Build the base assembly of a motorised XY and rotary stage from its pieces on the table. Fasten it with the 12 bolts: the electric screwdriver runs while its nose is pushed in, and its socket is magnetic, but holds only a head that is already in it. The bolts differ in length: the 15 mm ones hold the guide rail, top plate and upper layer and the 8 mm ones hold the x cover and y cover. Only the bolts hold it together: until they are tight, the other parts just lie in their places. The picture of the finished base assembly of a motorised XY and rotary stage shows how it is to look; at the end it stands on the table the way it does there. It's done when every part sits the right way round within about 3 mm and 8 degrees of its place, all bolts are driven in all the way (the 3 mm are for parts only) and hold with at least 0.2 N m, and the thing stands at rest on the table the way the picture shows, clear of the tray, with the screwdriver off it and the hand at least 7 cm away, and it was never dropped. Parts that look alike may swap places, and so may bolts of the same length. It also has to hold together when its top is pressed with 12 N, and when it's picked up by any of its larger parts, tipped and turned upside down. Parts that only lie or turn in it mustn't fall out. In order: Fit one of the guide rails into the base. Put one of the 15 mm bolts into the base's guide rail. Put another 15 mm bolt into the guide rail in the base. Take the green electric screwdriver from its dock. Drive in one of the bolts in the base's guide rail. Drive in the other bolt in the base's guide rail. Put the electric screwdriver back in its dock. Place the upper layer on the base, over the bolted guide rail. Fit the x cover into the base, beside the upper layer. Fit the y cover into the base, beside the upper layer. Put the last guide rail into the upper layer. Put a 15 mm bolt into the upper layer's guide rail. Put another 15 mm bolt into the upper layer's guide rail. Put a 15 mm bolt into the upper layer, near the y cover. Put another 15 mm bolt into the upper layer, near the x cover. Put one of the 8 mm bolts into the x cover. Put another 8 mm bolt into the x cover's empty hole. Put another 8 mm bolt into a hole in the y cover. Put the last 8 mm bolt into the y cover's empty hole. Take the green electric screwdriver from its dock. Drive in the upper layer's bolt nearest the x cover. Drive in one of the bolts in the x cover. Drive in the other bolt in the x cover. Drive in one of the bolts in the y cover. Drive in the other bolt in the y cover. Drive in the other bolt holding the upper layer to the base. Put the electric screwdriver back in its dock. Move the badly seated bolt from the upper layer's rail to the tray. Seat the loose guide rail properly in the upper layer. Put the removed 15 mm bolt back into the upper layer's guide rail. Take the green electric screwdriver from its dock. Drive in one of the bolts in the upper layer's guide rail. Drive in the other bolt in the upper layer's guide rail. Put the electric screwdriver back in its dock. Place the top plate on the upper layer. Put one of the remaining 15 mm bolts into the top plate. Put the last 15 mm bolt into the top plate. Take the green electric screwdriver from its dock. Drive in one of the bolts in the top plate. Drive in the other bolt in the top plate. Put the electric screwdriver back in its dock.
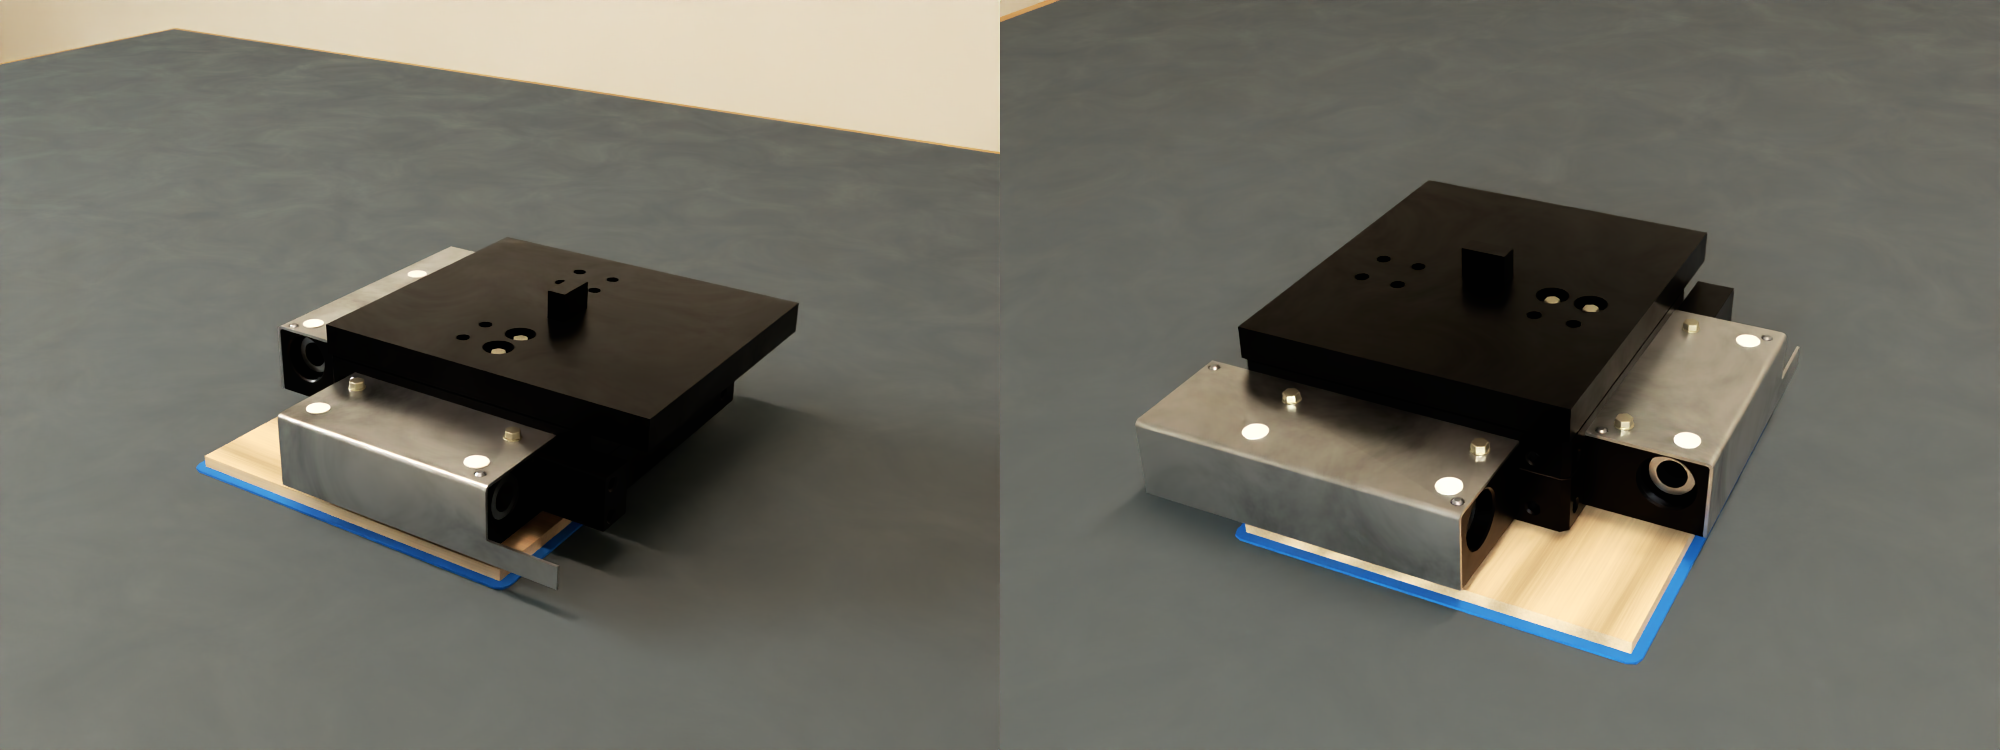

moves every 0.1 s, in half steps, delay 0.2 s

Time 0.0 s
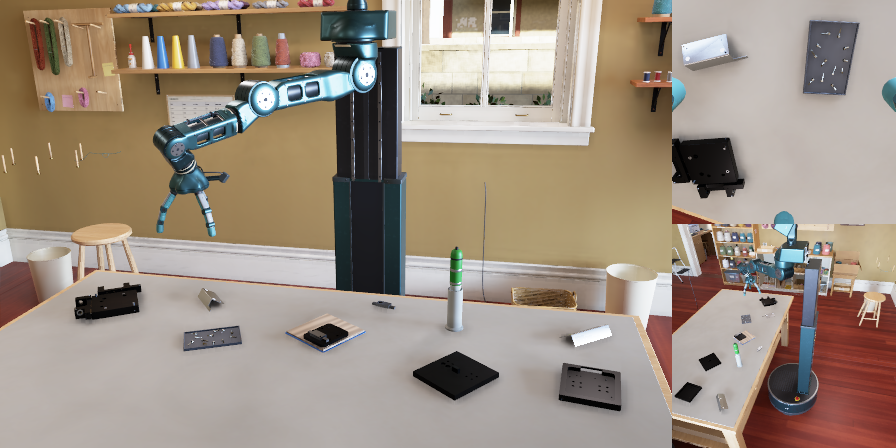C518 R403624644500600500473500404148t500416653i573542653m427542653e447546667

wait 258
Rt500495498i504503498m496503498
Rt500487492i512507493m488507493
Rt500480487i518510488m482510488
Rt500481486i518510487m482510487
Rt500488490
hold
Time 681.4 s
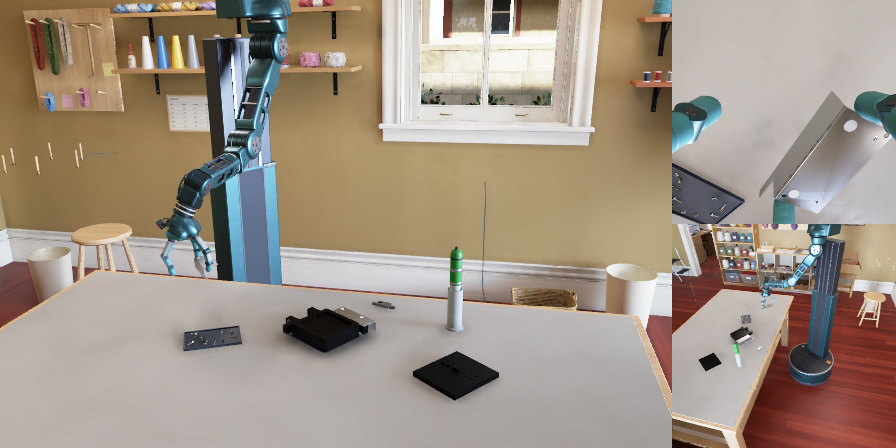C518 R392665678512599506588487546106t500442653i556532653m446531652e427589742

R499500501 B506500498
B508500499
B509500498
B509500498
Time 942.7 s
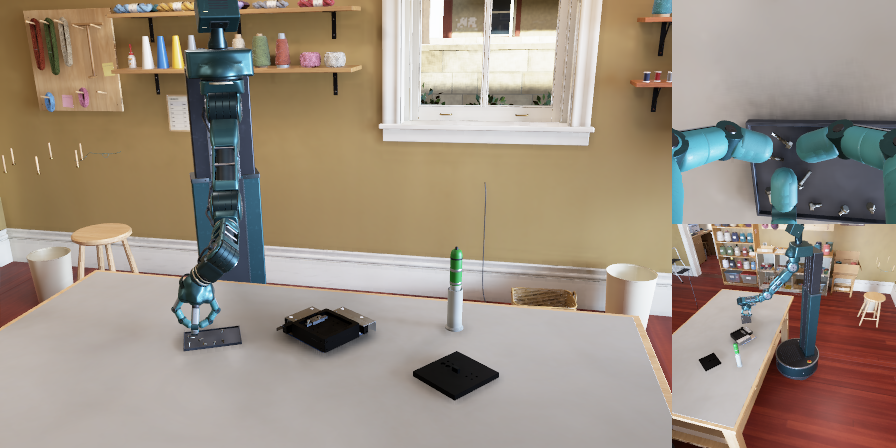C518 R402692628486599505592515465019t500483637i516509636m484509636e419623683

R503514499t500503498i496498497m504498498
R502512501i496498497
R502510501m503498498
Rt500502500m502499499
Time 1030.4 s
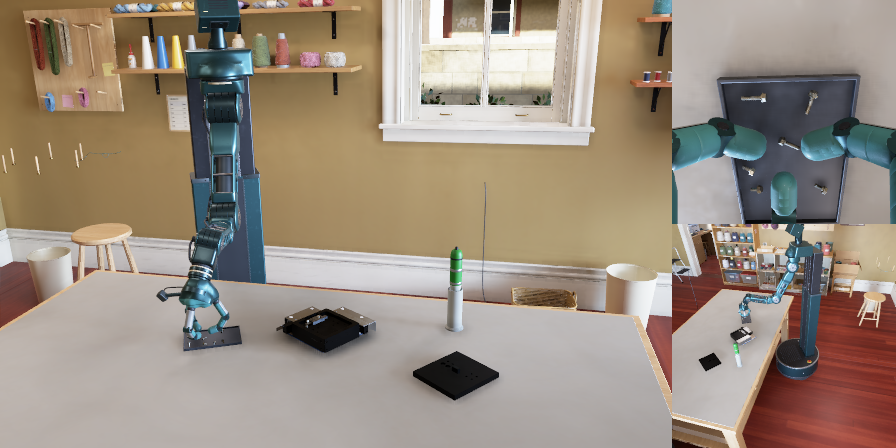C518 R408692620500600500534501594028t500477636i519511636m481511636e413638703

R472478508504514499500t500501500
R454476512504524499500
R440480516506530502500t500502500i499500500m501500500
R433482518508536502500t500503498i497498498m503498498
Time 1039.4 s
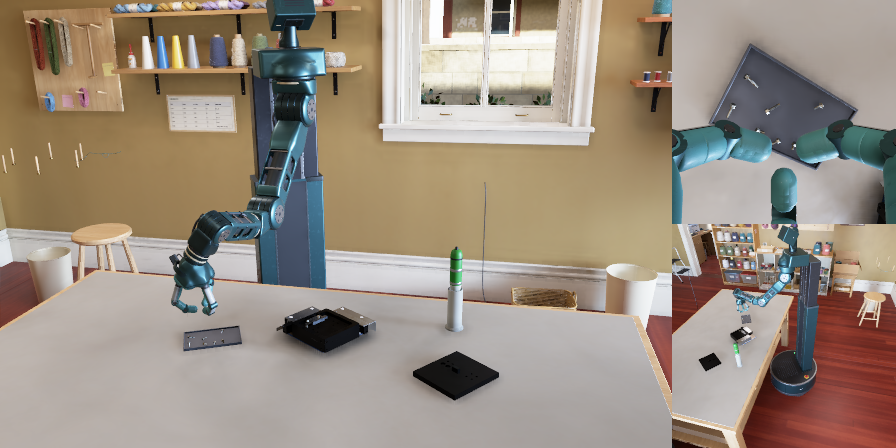C518 R410675620506598518597490523021t500481636i516509636m484509636e448626674

R500500500
hold
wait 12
R497516501
R495536502
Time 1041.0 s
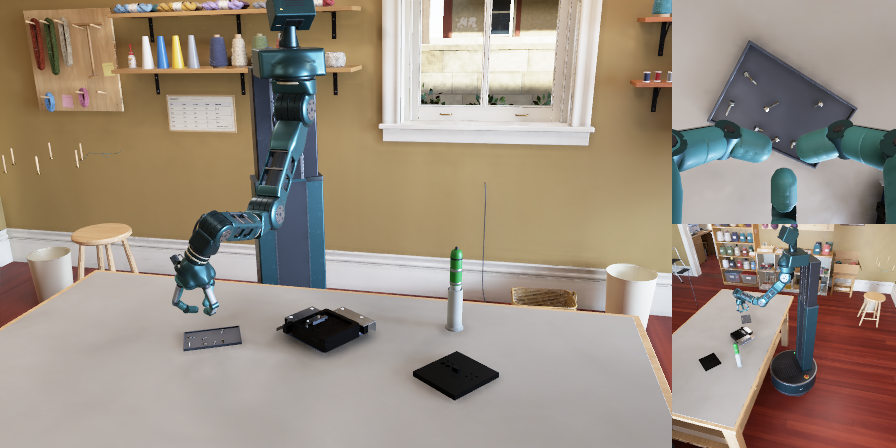C518 R410675620506598518597490523021t500481636i516509636m484509636e448626674

R492556504
R491566501
R493562502
R496550501
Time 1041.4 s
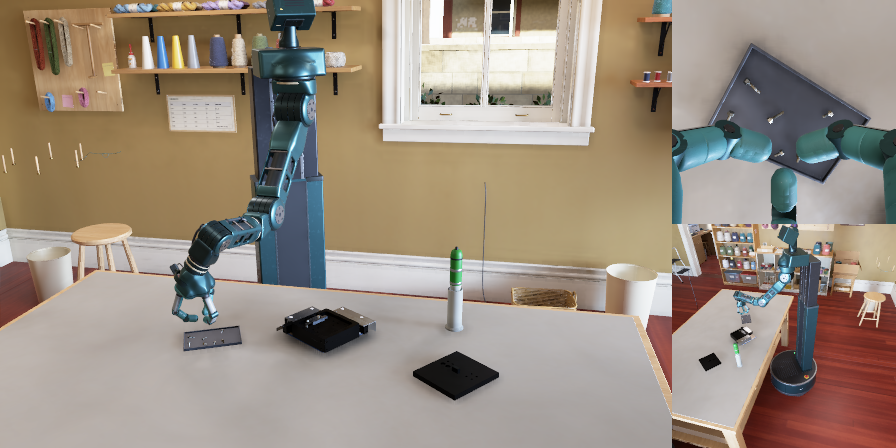C518 R409683620506598519597490523021t500481636i516509636m484509636e448626675

R498528499
R500512500
hold
hold
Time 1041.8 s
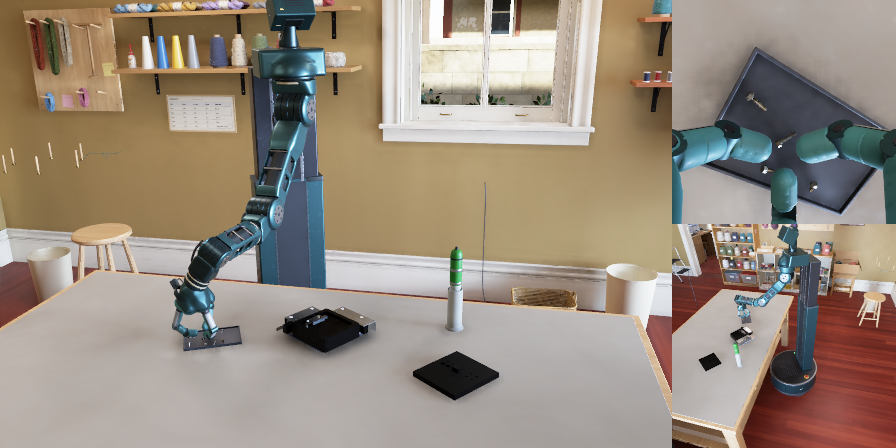C518 R408692620506598519597490523021t500481636i516509636m484509636e447626674

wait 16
R500500500500502500500t500503500i498499500m503498500
R500504500500506500500t500505500i496498500m504498500
R500508500499510502500m504498500
R500512500499510502500t500501499i498499499m502499499
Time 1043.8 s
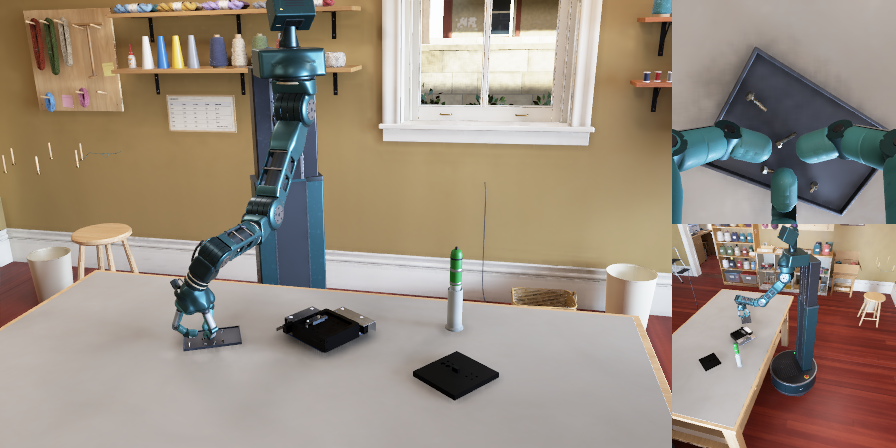C518 R408692620506598518597490523019t500482636i516509636m484509636e447626674

R500514500500508500500t500502498i496498497m504497497
R500514500t500503498
R500510500
R502506501i498499500
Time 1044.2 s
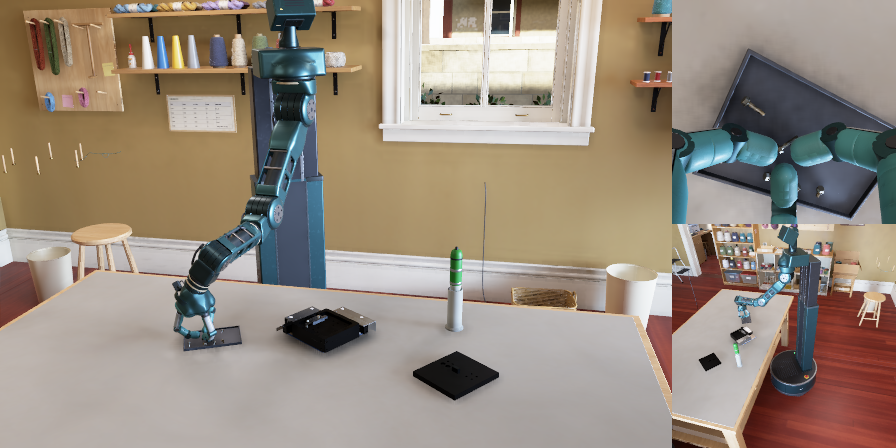C518 R408694621506598518598491516011t500486635i512507635m488507635e447625673

Rm502499500
Rt500498502i502501503m498501503
R500500500
hold
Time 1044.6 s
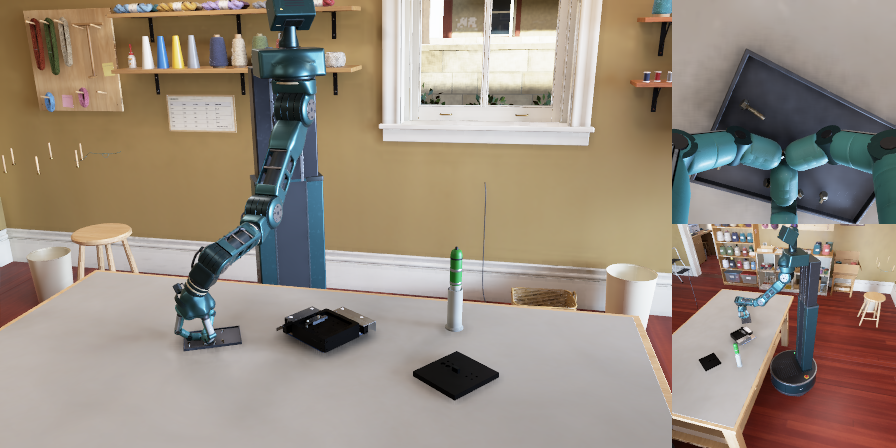C518 R409696621507598518598490516004t500489634i509505634m491505634e447625673

hold
R500502500
hold
R500504500
hold
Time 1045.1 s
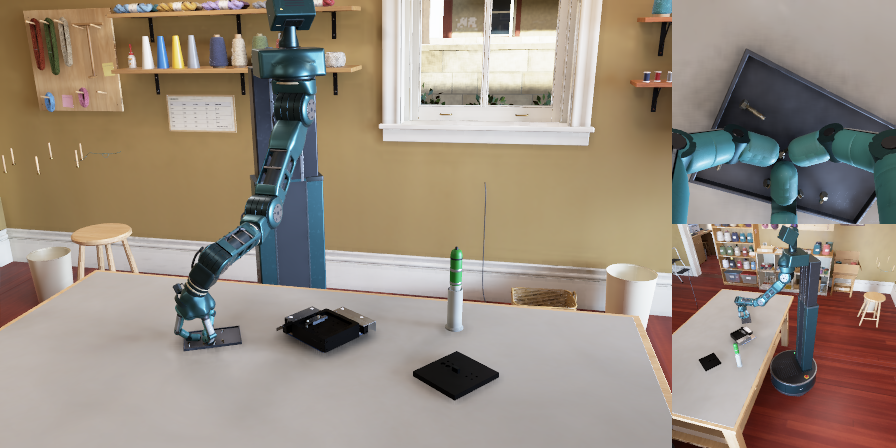C518 R409696621507598518598490516009t500487636i511506636m489506637e447625673

hold
R500504500t500505500i496498500m504498500
hold
Rt500505500m504498500
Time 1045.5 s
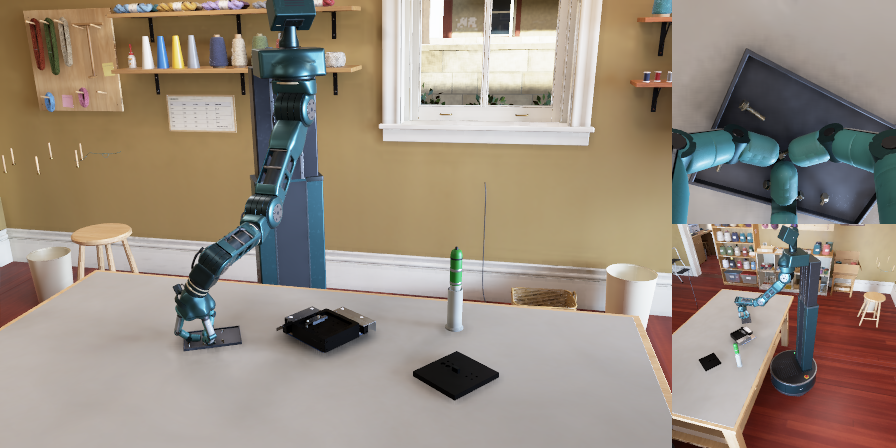C518 R409696621507598518598491516009t500487636i511506636m489506636e447624673

Rt500499500i497498501m499500500
R499504502500500500500i497498501
Ri497498501
Rt500503499i500500499m503498498
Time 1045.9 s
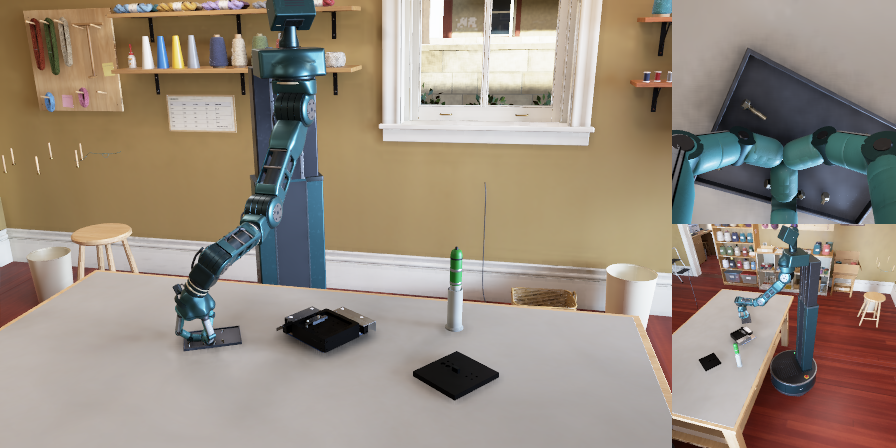C518 R408696620506598518598491516002t500490637i507504635m491505637e447624673

R502506501t500505497i499499498m506496496
hold
Rt500503498i498499499m505497497
hold
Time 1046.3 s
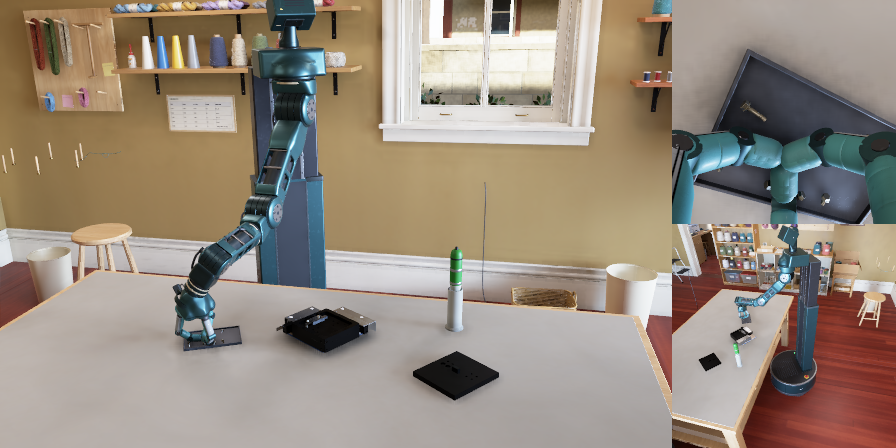C518 R408696620506598517598491516001t500490636i506503634m491505636e447625673

hold
hold
R500502500
R500496500
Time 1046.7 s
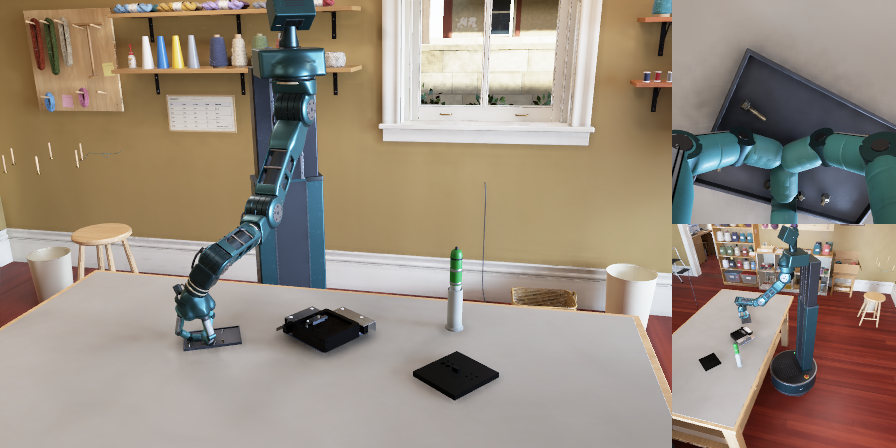C518 R408696620506598517598491516001t500490636i506503634m491505636e447625673

R502492501
R502490501
R500490500t500503498
hold
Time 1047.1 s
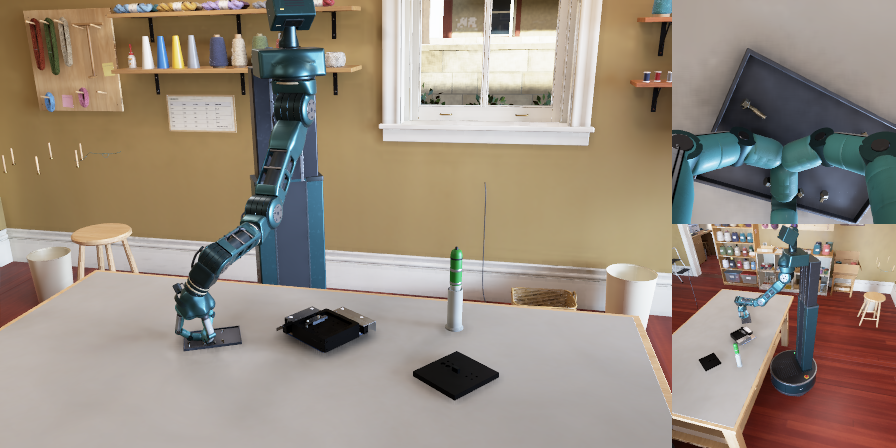C518 R409695620506598518598491516001t500490636i506503635m492505636e447625673

hold
R500500500
hold
hold
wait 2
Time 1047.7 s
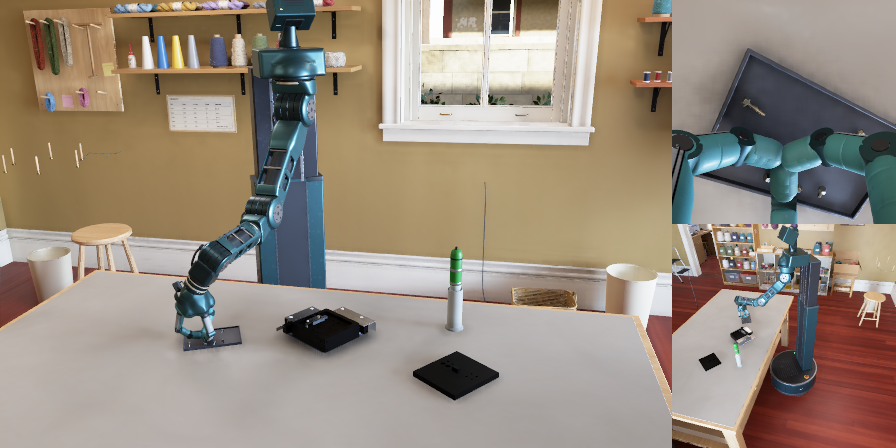C518 R408694620506598518598491516001t500490636i506503635m492505636e447625673

R504494501497500501500
R509484505495502502500m504498498
R519482513487506506500m504498498
R528488522480510510500i497498498m504498498
R538494530475514512500
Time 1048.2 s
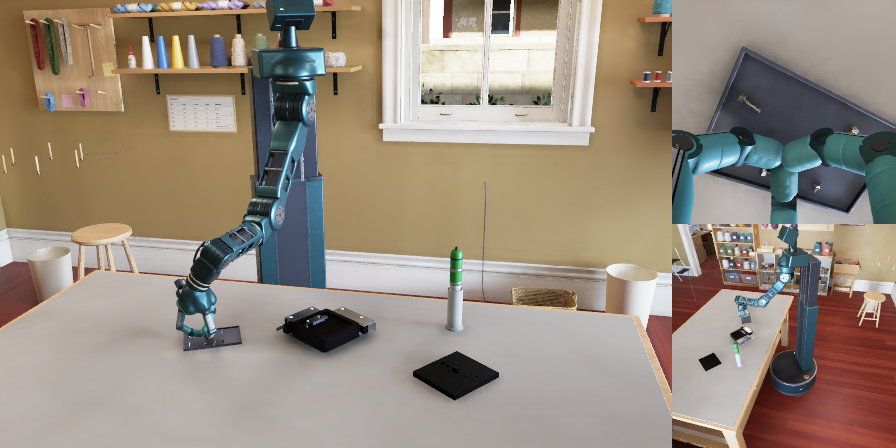C518 R410692621505599515599492515000t500490636i506503635m492505636e448627675

R543496534472516514500
R545496534472516514500
R545496534472516514500
R540498531475514512500
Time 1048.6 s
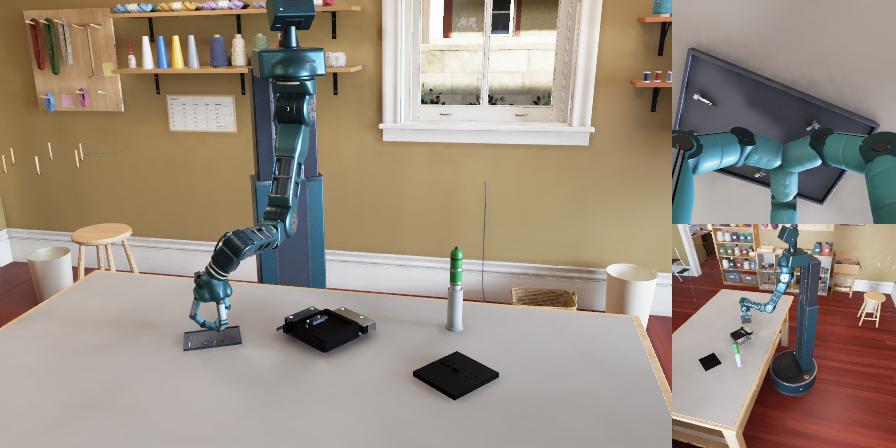C518 R417691626497600496600503506000t500490636i506503635m492505637e456637690

R533502526480512510500
R525510519485508507500
R516522514492504504500
R508524509497502501500m504499497
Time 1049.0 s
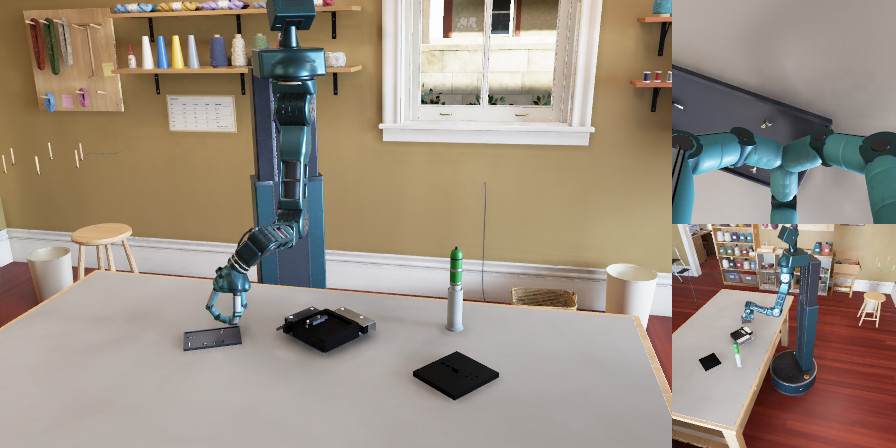C518 R424690631487597480599512495000t500491636i506503635m492505637e464644705

R505518504
R503510503i497497497
R502506505i497497497
R502502505t500503499i497498498
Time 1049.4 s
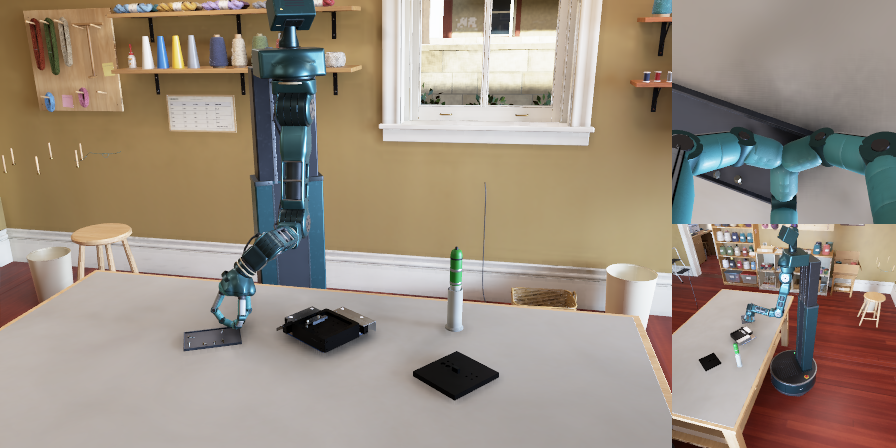C518 R426694633486597478599513493000t500491636i506503635m492505637e465645709

R504500506i497498498
Ri497498498
R503498503i497497497
R501496504503500499500i497498498
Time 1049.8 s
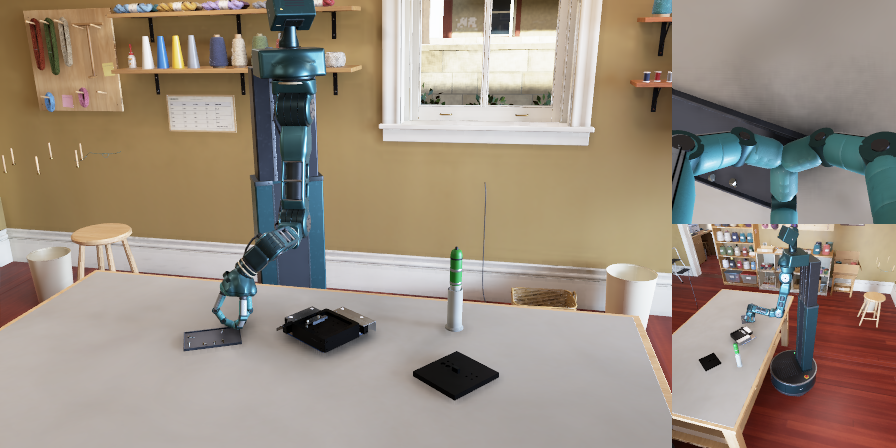C518 R427695634486597478599513494000t500491637i506503634m492505637e465645710

R501494504508500494500t500503498i498498498
R501494503511500491500i498498498
R501496503514500490500i498498497m504498497
R501496503516500491500i497497497
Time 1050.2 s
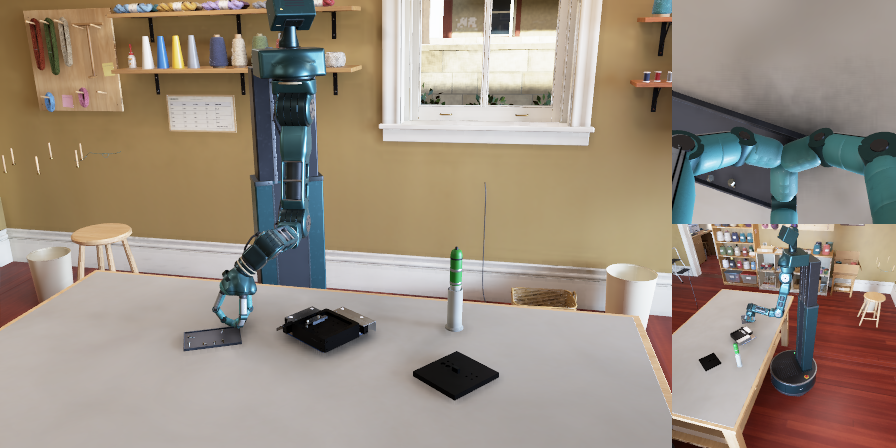C518 R427694635488598482599511494000t500491637i506503635m492505637e465645709

R503498503516500491500i497497497
R503498503514500490500i497497497m504498498
R504498506514500490500i496497496m504498498
R504498506513500492500i496497496m504499498
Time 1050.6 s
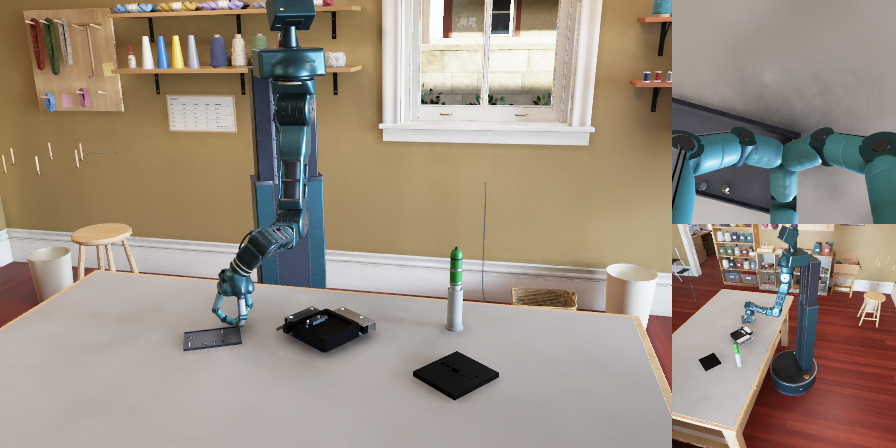C518 R428693635495600492600505495001t500491637i506504636m492505636e464643704

R504500506i496497495m504499498
R503500503505500498500i496497495m503499499
Ri496497495m503499499
Rt500502499i496497495m503499500
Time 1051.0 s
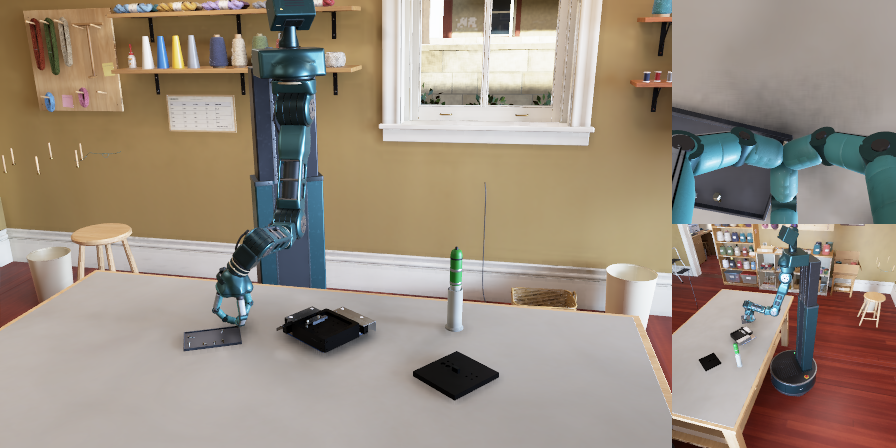C518 R428693637500600499600500495001t500491636i507504636m492505636e462642700

Ri496497495m503500500
Ri496497495m503500500
Ri495497495m503500500
Rt500501499i496497496m502500500
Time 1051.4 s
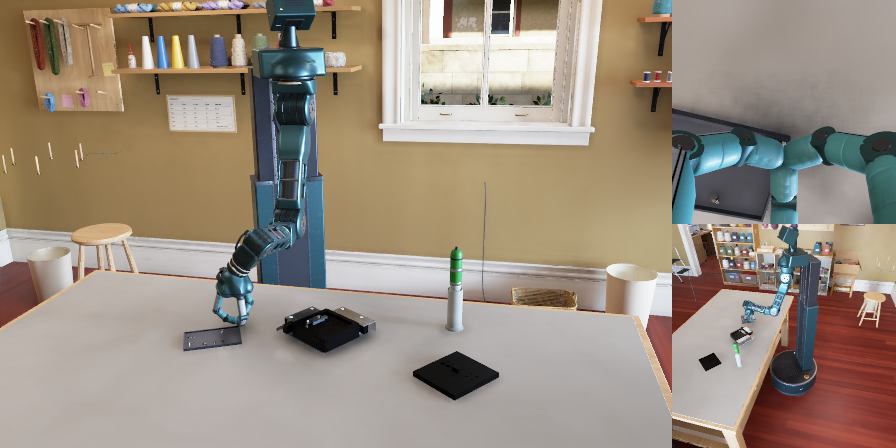C518 R429693637500600500600500495001t500491636i507504636m492504636e462642700

Ri497498496m501500500
Ri498498497m501500500
Rm501500500
Ri498499498
Ri499499498
Rt500501500i499499499
Rt500501500i499500500
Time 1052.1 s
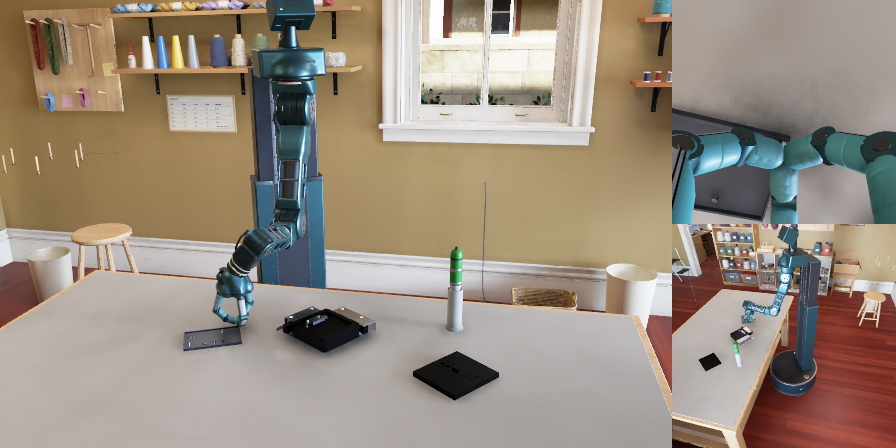C518 R429693637500600500600500495001t500491636i507504636m492504636e462642700

Rt500499500i501500500m499500500
Rt500498500m499501500
Rt500499500m499500500
Rt500499500i502501500m499501500
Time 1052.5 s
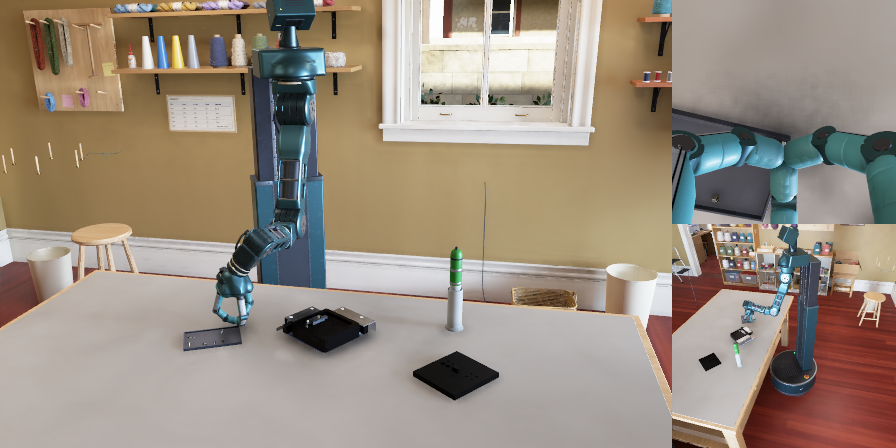C518 R429693637500600500600500495001t500491637i508504637m492505636e462642700

Rt500499500
Ri502501500m499501500
Rt500499500
hold
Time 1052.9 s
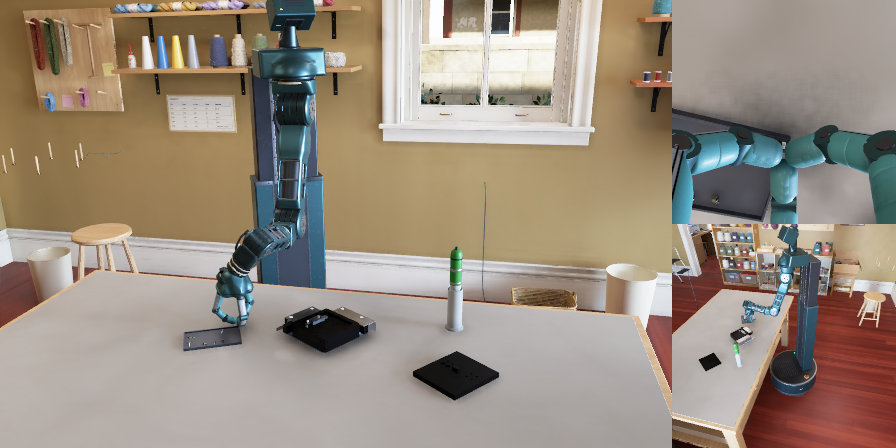C518 R429693637500600500600500495004t500489636i509505636m491505636e462642700

hold
hold
hold
R500502500
R500504500
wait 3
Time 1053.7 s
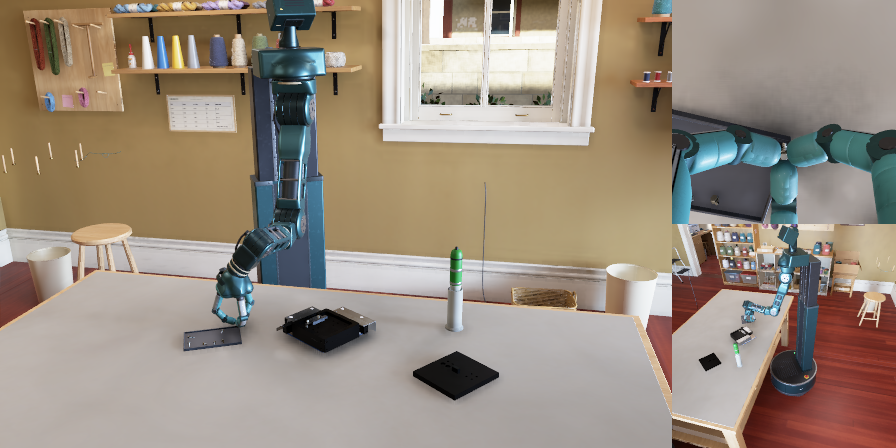C518 R429694637500600500600500495006t500488637i510506636m490506636e462642700

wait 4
Rt500503500i497498500m502499501
Rt500505500i496498500m504498501
Rt500505500i496497500
Rt500500499i499499499m501499499
Rt500502498i496498497m504498496
Rt500503497i495497495m505497495
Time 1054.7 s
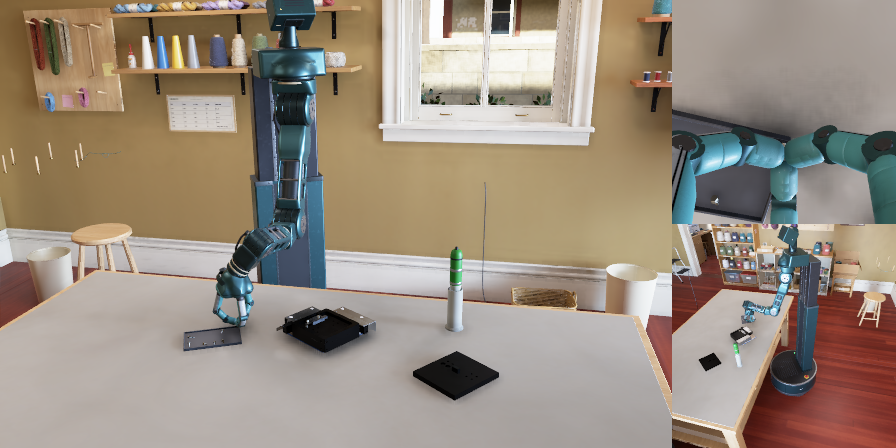C518 R429693637500600500600500495001t500491637i508505637m492505638e462642700

hold
Rt500502498i496498497m504498497
hold
R500498500
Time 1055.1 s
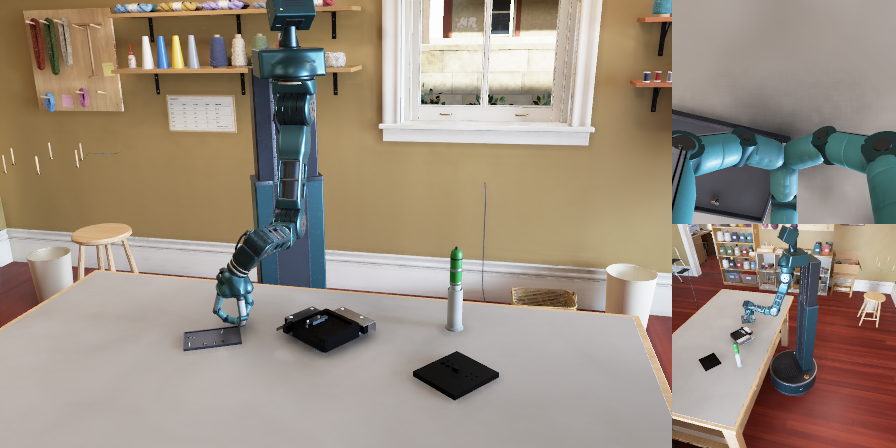C518 R429693637500600500600500495001t500492636i507504636m492504636e462642700

R501496498
R499492497
R497488497
R497486497
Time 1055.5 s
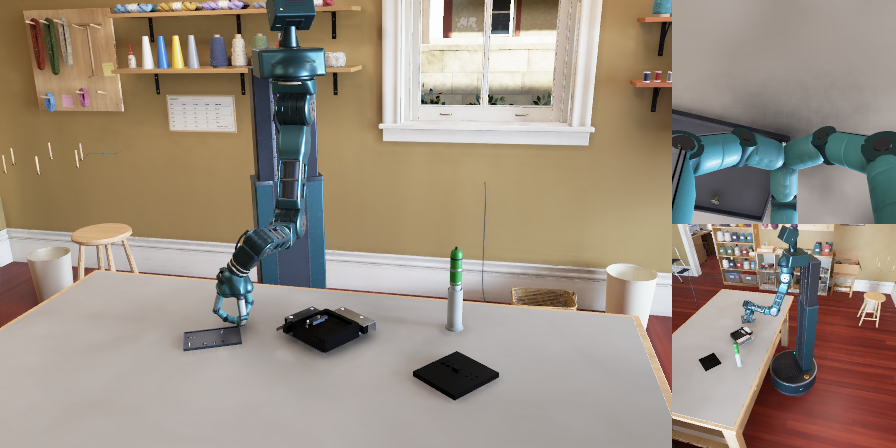C518 R429693637500600500600500495001t500491636i507504636m492504636e462642700

R497488497
R499492497
hold
hold
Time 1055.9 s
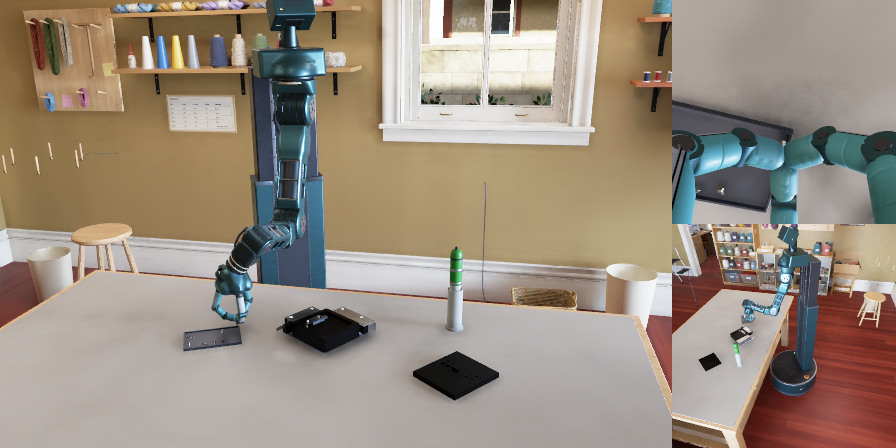C518 R428691636500600500600500495001t500491636i507504636m492504636e462642699

hold
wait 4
R502484501t500502499
R506466500500498500500i497498498m503498498
R532458494500490500500i498499498
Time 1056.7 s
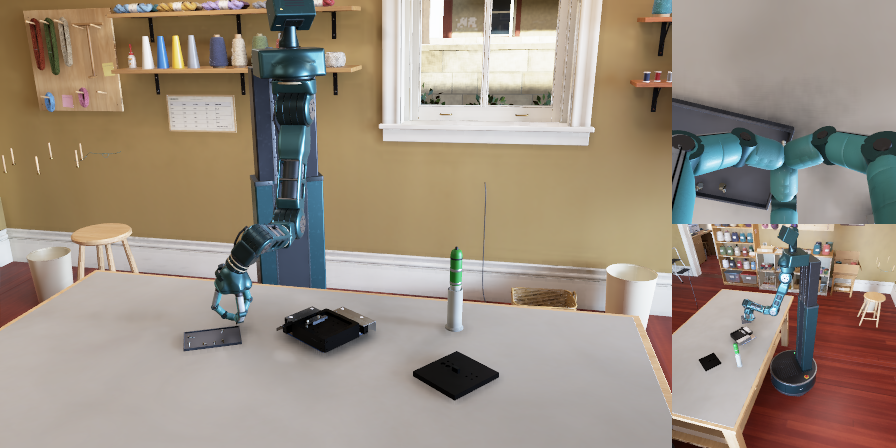C518 R428690636500600500600500495001t500491636i507504636m492504636e462642699

R561462487500480500500t500501500m502499499
R586474483500474500500i498499499
R598482480501470498500
R602490480501468498500
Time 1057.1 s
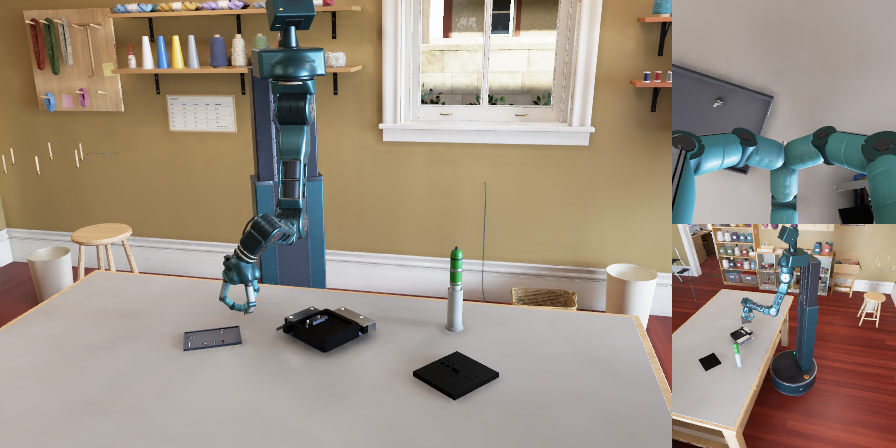C518 R436682634500600500600500504001t500492636i507504636m492504636e464642698

R600490479501468498500
R598490480501468498500
R598488480501468496500
R600488479501468496500
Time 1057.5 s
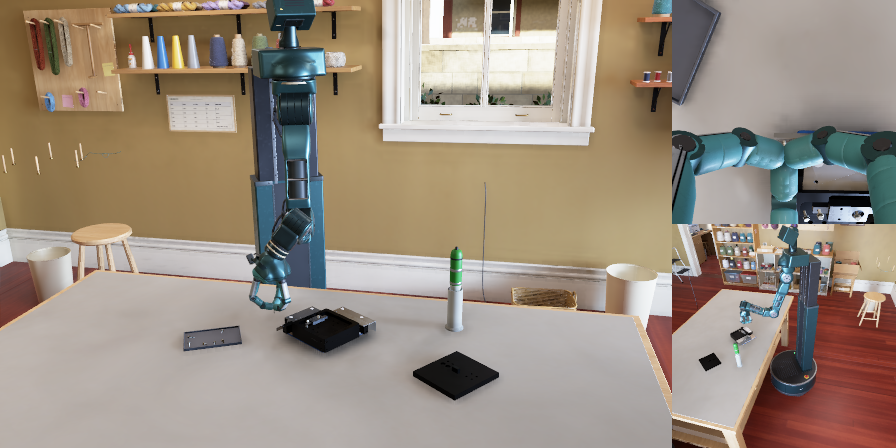C518 R457680630500600500597500526001t500492636i507504636m492504636e470642698

R603490478501470498500
R603490478501468498500
R601490477501468498500
R596488480499470497500t500501500
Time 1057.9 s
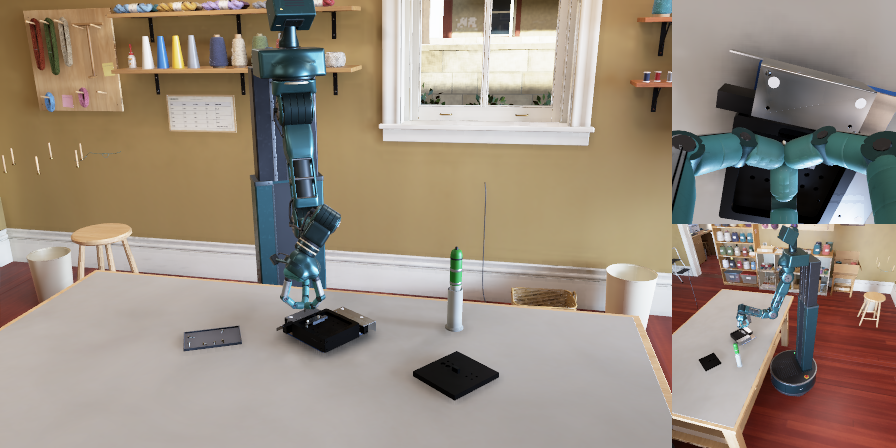C518 R478678626501600501588499547001t500492636i507504636m492504636e476640695

R589490482499472497500t500501500
R568506487501478498500t500500499
R543524491501486498500t500500499
R520536496
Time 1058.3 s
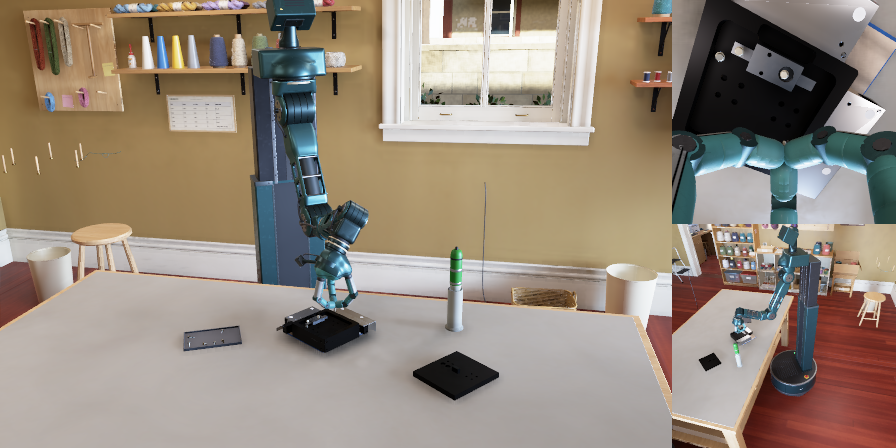C518 R497676622501600501576498565001t500492636i507504636m492504636e484637691

R507536498t500500501
R502524501
R500510500
hold
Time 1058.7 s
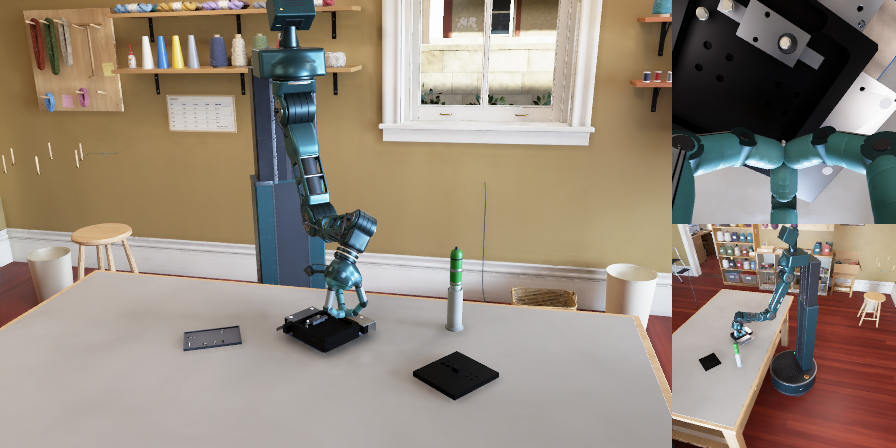C518 R501682621502600502574497567001t500491636i507504636m492504636e486637690

Rt500500499
Rm502499498
hold
hold
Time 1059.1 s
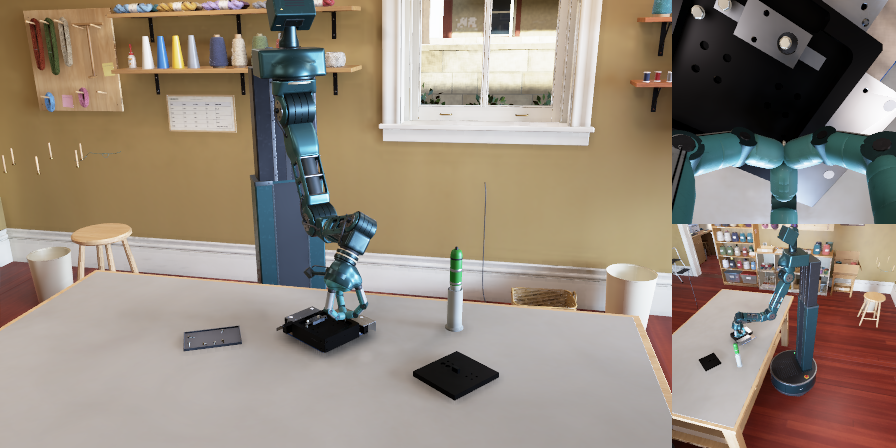C518 R501683621502600502574498567001t500491636i507504636m492504636e485637691

Rt500501500i499499499m501499499
hold
hold
hold
